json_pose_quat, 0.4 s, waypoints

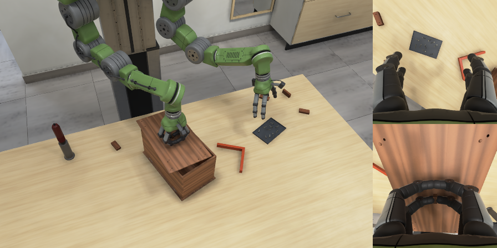R 518 24 978, 5 -1 -100, 16 -99 2, 0, tips 18 -6 129, 18 3 129, -18 10 130, -18 -8 131. L 457 472 965, 20 17 -96, 64 -77 0, 126, tips 18 74 147, 18 -74 147, -18 -74 147, -18 74 147. Base. Camera 1259 -200 1988, -61 22 -76, 34 94 0
{"right": {"position": [0.518, 0.024, 0.978], "rotation": [0.009, 0.996, 0.081, 0.025], "gripper": 0.000, "thumb": [0.018, -0.006, 0.129], "index": [0.018, 0.003, 0.129], "middle": [-0.018, 0.010, 0.130], "ring": [-0.018, -0.008, 0.131]}, "left": {"position": [0.457, 0.472, 0.965], "rotation": [0.047, -0.932, -0.338, -0.125], "gripper": 0.126, "thumb": [0.018, 0.074, 0.147], "index": [0.018, -0.074, 0.147], "middle": [-0.018, -0.074, 0.147], "ring": [-0.018, 0.074, 0.147]}, "base": [0.000, 0.000, 0.000]}

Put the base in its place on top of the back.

{"right": {"position": [0.519, 0.048, 0.971], "rotation": [-0.005, 0.990, 0.138, 0.033], "thumb": [0.018, 0.001, 0.125], "index": [0.018, -0.008, 0.121], "middle": [-0.018, -0.003, 0.121], "ring": [-0.018, 0.006, 0.121]}, "left": {"position": [0.457, 0.471, 0.965]}}
